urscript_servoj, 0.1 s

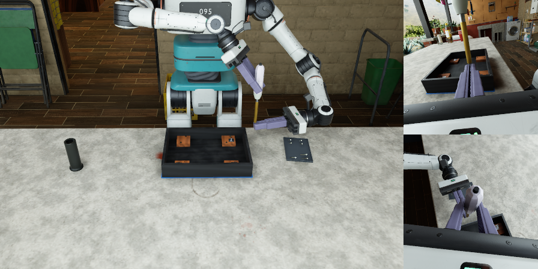R joints 101 9 -95 96 -97 48 -153, 462 181 258, 26 59 -76, 92 -40 0, 28. L joints 18 43 -25 70 134 -79 78, 459 189 99, 11 -99 -10, -99 -11 0, 2. Torso joints 356. Base. Camera 1538 -31 781, -83 1 -56, 1 100 0
servoj([1.7619, 0.1547, -1.6660, 1.6725, -1.6853, 0.8347, -2.6719]) # right
rq_move(199) # right
servoj([0.3172, 0.7510, -0.4302, 1.2290, 2.3385, -1.3813, 1.3643]) # left
rq_move(251) # left
set_torso([0.356])
set_base([0.000, 0.000, 0.0000])

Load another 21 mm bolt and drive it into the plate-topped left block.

servoj([1.7831, 0.1406, -1.6809, 1.6963, -1.7503, 0.8493, -2.5328]) # right
rq_move(255) # right
servoj([0.2317, 0.7747, -0.3863, 1.3205, 2.3579, -1.2823, 1.3755]) # left
rq_move(255) # left
set_base([0.000, 0.000, -0.0002])
